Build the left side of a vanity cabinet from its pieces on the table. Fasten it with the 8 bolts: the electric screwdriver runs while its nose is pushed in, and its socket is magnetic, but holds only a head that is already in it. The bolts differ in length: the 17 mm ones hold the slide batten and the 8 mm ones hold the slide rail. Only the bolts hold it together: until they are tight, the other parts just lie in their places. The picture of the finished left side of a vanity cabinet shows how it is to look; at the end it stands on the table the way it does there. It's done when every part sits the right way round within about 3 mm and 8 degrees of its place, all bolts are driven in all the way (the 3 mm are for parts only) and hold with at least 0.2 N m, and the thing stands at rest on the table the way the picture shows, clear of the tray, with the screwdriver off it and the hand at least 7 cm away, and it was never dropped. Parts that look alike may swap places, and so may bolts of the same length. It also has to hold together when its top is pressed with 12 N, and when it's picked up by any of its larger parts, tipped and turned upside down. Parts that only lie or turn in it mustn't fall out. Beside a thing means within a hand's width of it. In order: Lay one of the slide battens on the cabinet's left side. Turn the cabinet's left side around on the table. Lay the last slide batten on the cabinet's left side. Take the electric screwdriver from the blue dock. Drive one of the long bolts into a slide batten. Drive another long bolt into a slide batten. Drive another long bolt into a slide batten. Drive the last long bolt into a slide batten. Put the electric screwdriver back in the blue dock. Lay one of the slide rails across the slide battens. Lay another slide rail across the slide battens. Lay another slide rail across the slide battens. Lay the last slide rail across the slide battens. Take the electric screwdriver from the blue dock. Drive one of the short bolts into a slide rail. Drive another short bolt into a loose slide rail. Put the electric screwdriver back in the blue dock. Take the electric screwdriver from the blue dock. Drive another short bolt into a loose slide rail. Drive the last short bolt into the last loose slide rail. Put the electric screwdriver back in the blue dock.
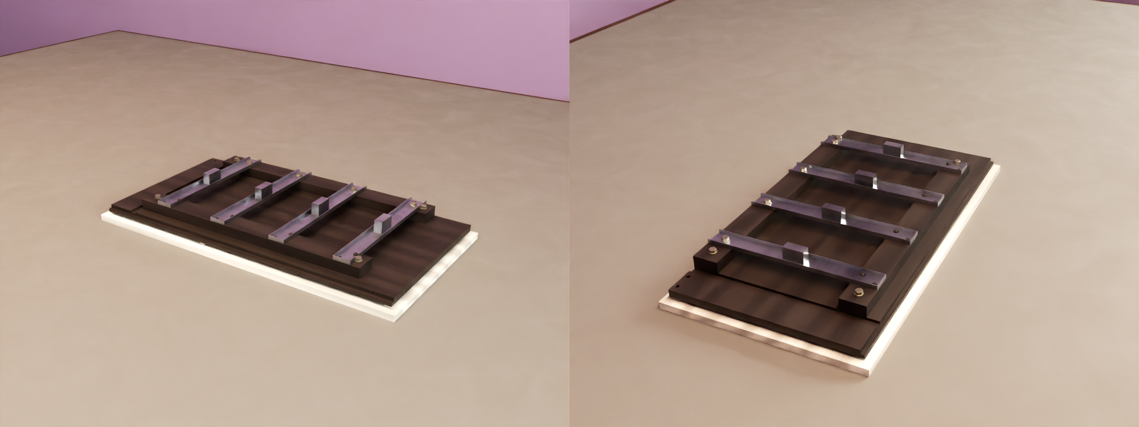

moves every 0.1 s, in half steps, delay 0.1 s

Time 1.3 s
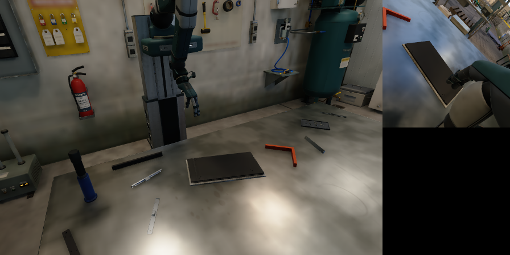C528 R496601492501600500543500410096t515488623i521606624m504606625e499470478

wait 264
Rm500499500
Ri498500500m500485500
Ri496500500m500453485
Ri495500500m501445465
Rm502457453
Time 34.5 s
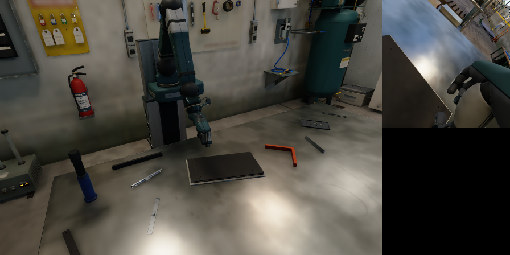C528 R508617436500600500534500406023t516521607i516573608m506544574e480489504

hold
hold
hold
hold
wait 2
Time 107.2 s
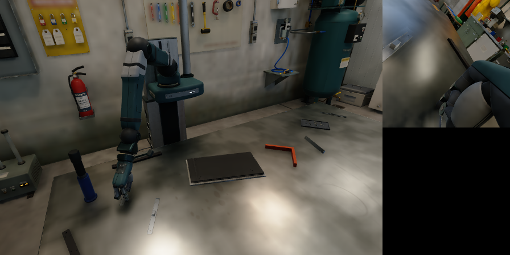C528 R428646392497599486476486404000t521544580i517548624m506544574e444525475

R460502501500506500500
R470500503i499505501
R487492501
R500478500i500501500
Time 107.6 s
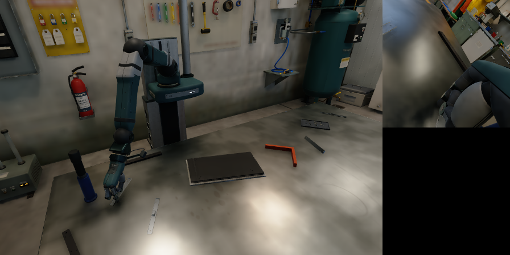C528 R422646392496599487473486405000t521544580i517551625m506544574e442525476

R503460500i500499500
R500452500i500499500
R499452499i500499500
R500462500
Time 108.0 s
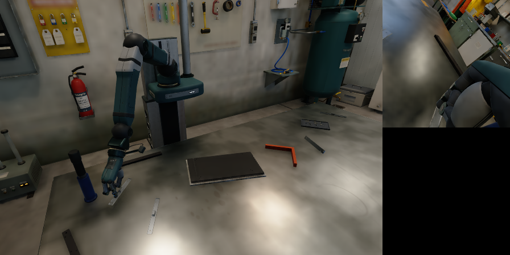C528 R423637392496599486473486405000t521544580i517549625m506544574e443518479

R501480499
hold
hold
hold
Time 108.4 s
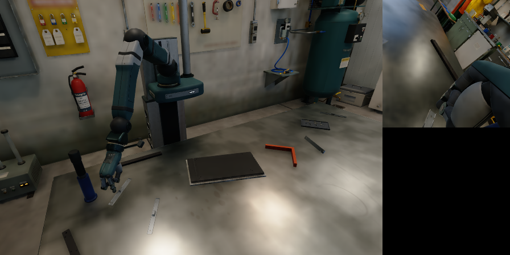C528 R423634392497599487474486405000t521544580i517548625m506544574e443517480

hold
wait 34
R500496500
R501478501
R501454501
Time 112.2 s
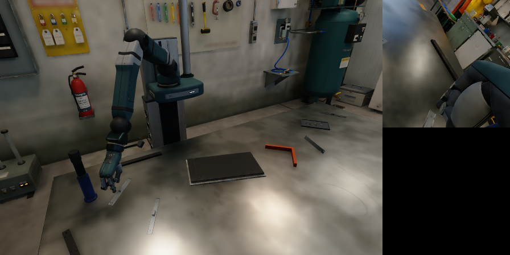C528 R423632392497599486474486405000t521544580i517548625m506544574e443515480

R503428500
R503408497
R501398499
R503396500
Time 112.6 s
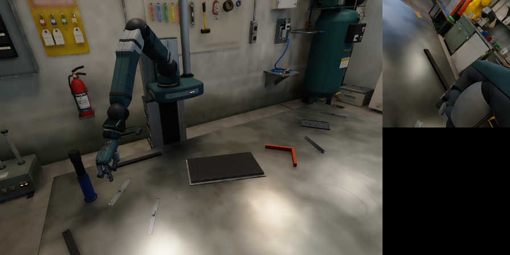C528 R423615392497599486474486405000t521544580i517548625m506544574e445504487

R504398502
R508400500501498501500
R525402501501494501500
R548408502503492500500
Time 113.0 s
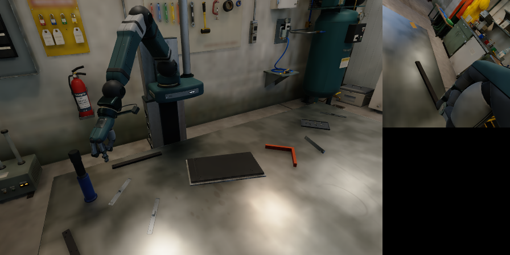C528 R426594392496599486476486404000t521544580i517548625m506544574e449494497

R572428507501488499500
R589452510501486499500
R600474511503484500500
R603488511504482499500
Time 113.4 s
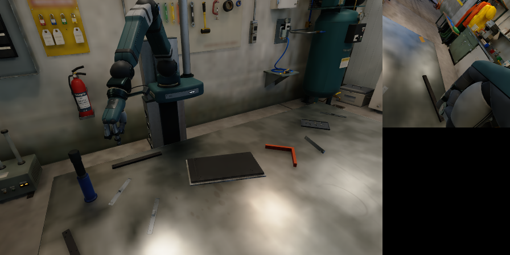C528 R445583394498599488487488402000t521544580i517548625m506544574e455488503

R603496516504482499500
R603496522503482500500
R605496528503480500500
R604494529503480500500
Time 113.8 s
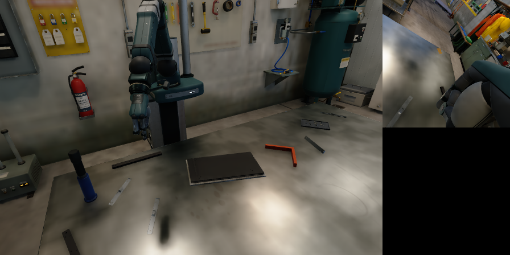C528 R466582399499599490500490401000t521544580i517548625m506544574e462485507

R602494530503482500500
R599492533503482500500
R598496540503482500500
R599496545503482500500
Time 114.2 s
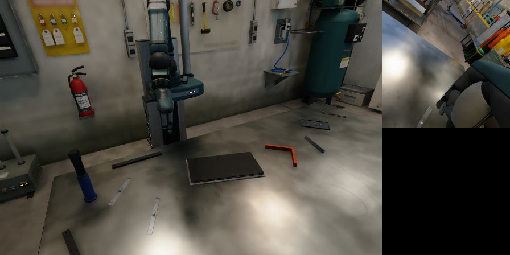C528 R486581406501600491514491401000t521544580i517548625m506544574e467483511

R597498549503480500500
R596496550503480500500
R594496554504480499500
R594496560504480499500
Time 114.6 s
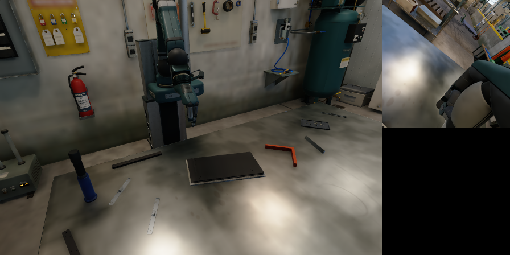C528 R503580415501600493526493404000t521544580i517548625m506544574e472480517

R590500567503480500500
R588502571503478500500
R584500575504478502500
R579496579504478502500
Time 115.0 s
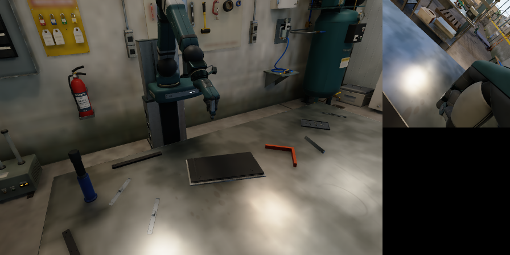C528 R522580432501600496543496410000t521544580i517548625m506544574e475478523

R578496581504480502500
R575498580503480500500
R574500582503478500500
R569500586504478502500
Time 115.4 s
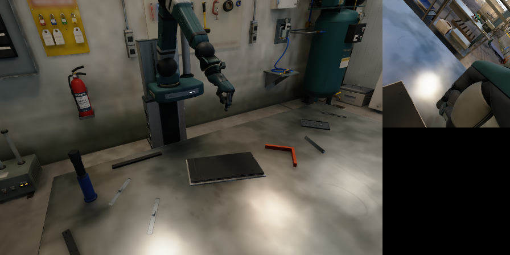C528 R534580446501600497554497416000t521544580i517548625m506544574e477476530

R565498590504478502500
R559498590504478502500
R544496577503482500500
R531496556503488500500
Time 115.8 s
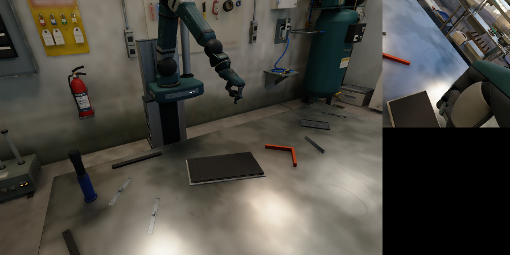C528 R545579463500600499566499425000t521544580i517548625m506544574e476475536

R516498532
R508500512
hold
hold
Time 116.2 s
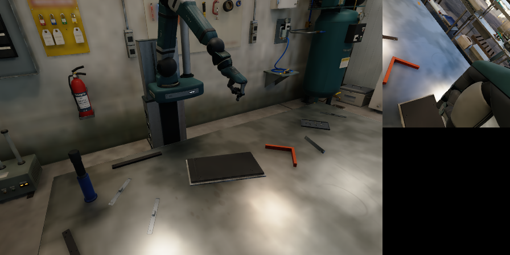C528 R547579467500600500568500427000t521544580i517548625m506544574e476475537

hold
hold
B500500497
R493500496 B500500491
R486500488500504500500 B500500482
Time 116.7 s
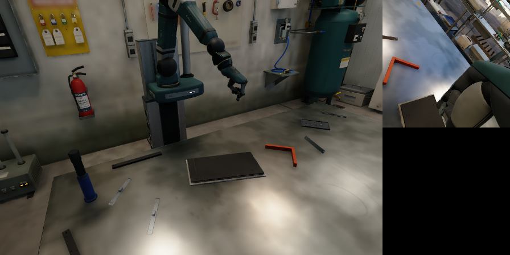C528 R546579466500600500567500426000t521544580i517548625m506544574e476475537

R479500481500506500500 B500500475
R477500478500506500500 B500500468
R477500481500506500500 B500500462
R475500482500506500500 B500500456
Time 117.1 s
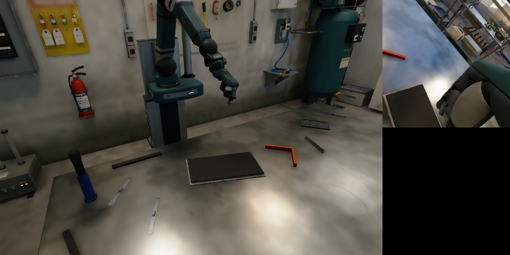C528 R530579453500600500555500417000t521544580i517548625m506544574e473475535

R474498484500506500500 B500500450
R475498485500506500500 B500500444
R474500486500506500500 B500500438
R475500488500506500500 B500500433
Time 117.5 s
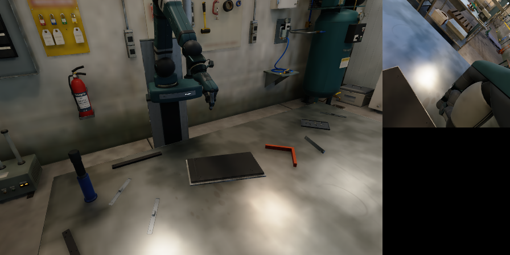C528 R505579440499600500536500407000t521544580i517548625m506544574e467475533

R476500489500506500500 B500500429
R478500491 B500500425
R479500495499504501500 B500500422
R480500496 B500500418
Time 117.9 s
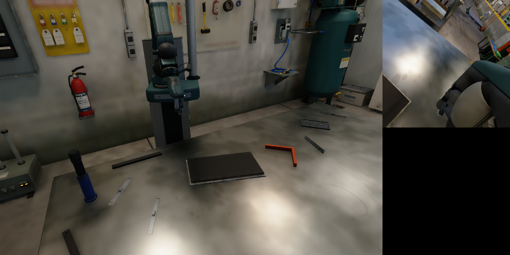C528 R477579432499600500515500401000t521544580i517548625m506544574e459475531

R482500498500504500500 B500500416
R486500500 B500500415
R489500500500502500500 B500500413
R490500501500502500500 B500500412
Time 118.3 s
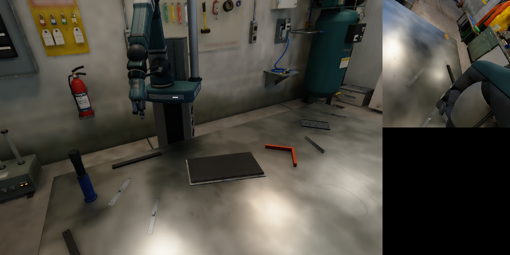C528 R440579432499600500488500401000t521544580i517548625m506544574e450474532

R493500501 B500500412
B500500412
B500500413
R500498500 B500500414
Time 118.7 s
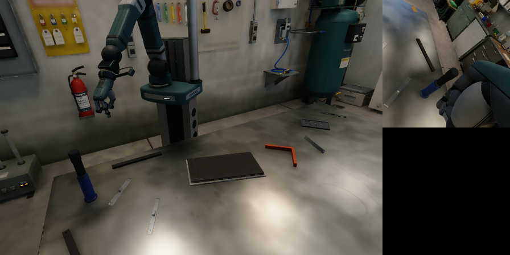C528 R406579441499600501463500407000t521544580i517548625m506544574e441475534

R504500499 B500500418
R507500496500498500500 B500500420
R509500495 B500500423
R510500493500496500500 B500500427
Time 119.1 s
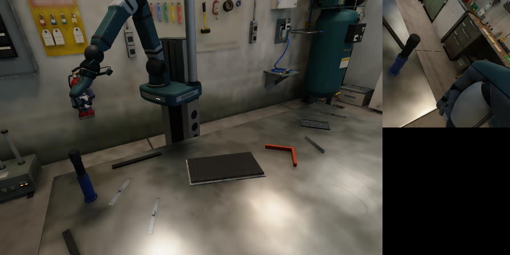C528 R377579457500600501441500419000t521544580i517548625m506544574e434475539

R513500493 B500500432
R516500491500496500500 B500500437
R516498488500496500500 B500500442
R516500485500494500500 B500500448
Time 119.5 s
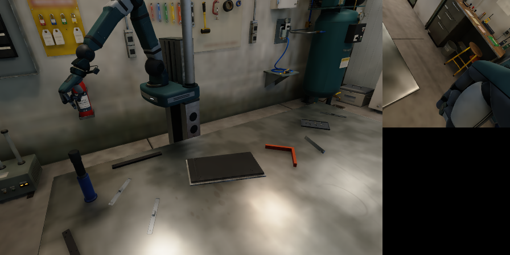C528 R361579470500600501430501429000t521544580i517548625m506544574e430475543

R518500484499494501500 B500500454
R519500482499494501500 B500500460
R519500482500494500500 B500500466
R519500479499494499500 B500500473
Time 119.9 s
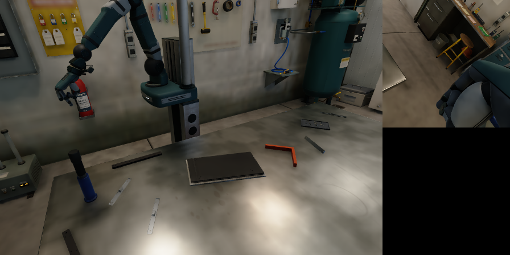C528 R355579477499600501425500434000t521544580i517548625m506544574e428474545

R519500477499494499500 B500500480
R522500477500494500500 B500500487
R524500475500492500500
R522500477500494500500 B506500499
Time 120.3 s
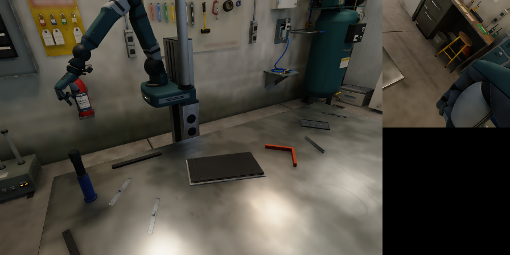C528 R356579476500600500426500433000t521544580i517548625m506544574e428475546

R518500481500494500500 B517500501
R509500486 B530500500
R502502490 B542500500
B552500500
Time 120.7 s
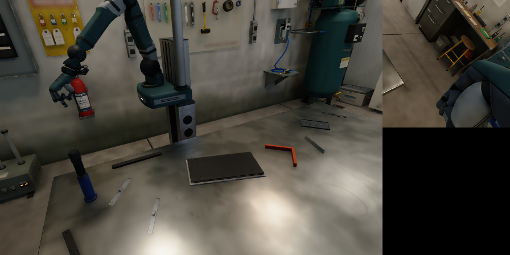C528 R346579468500600500428500431000t521544580i517548625m506544574e418475541

B559500500
B564500500
B566500500
B566500500
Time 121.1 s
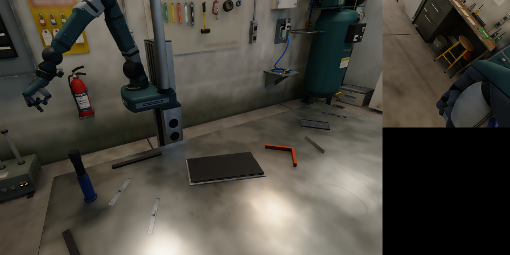C528 R325579457500600500428500431000t521544580i517548625m506544574e395475529

R501500499500500500500 B562500499
B557500499
B547500500
B536500500
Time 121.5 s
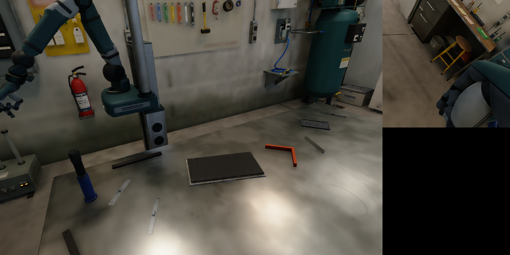C528 R303579447500600500428500431000t521544580i517548625m506544574e373475519

R503498503 B524500500
B511500500
R503498500 B503500503
R507498496500498500500 B499500509
